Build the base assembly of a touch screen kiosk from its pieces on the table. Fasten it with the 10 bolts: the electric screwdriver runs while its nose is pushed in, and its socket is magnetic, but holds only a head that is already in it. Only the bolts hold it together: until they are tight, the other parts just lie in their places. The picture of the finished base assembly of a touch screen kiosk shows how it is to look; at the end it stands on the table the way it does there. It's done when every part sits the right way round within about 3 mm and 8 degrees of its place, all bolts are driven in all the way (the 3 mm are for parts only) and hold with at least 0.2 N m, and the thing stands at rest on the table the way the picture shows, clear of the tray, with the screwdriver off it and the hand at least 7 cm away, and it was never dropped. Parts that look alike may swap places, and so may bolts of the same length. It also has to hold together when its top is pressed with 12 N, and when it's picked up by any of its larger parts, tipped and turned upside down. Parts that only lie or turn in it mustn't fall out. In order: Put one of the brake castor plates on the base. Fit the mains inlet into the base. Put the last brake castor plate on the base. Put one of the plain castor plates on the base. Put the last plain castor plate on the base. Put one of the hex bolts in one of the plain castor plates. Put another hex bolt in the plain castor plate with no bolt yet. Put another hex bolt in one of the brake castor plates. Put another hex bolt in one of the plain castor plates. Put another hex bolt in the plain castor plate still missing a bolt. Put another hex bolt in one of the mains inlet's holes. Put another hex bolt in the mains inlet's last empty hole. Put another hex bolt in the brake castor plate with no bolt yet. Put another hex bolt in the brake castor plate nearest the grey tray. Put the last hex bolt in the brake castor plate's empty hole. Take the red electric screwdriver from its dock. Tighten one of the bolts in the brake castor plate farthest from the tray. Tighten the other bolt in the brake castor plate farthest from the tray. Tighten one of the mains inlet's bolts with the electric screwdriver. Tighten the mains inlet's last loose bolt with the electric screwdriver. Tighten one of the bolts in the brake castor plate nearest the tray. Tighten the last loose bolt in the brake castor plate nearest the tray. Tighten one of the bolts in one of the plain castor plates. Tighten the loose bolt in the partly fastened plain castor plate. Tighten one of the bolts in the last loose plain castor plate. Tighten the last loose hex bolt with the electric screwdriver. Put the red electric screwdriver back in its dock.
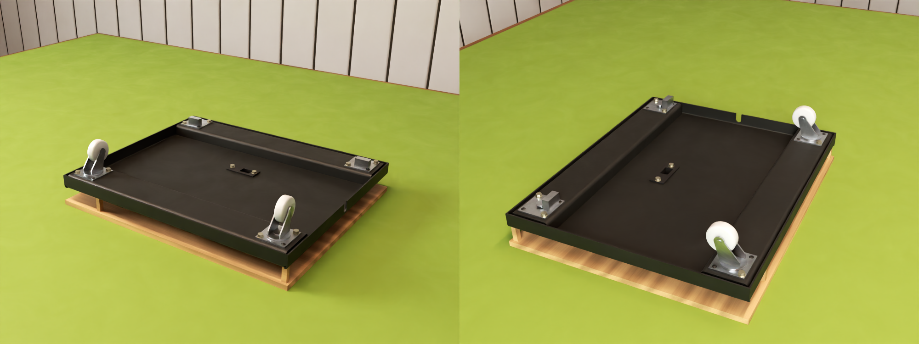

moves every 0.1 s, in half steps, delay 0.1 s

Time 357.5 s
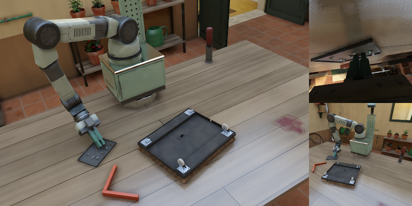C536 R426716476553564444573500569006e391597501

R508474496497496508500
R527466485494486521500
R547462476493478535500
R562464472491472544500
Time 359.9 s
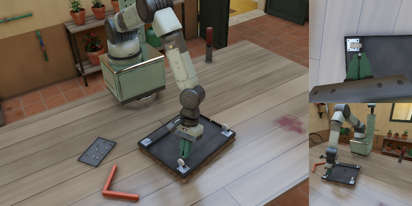C536 R511704442483596478421500561006e494582493

R498504499
hold
hold
hold
hold
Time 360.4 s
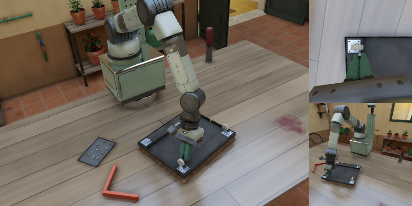C536 R510705441484596478421501561006e494582493

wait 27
R500502500
R498504496
R498506493
R498506493
R498506493
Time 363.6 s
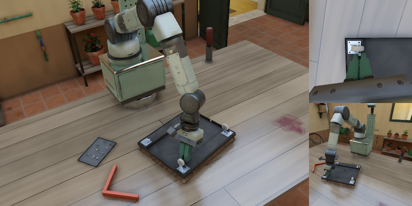C536 R510706440484596478421501561006e494584493

R499504494
R500504497
R498504499
R498506499
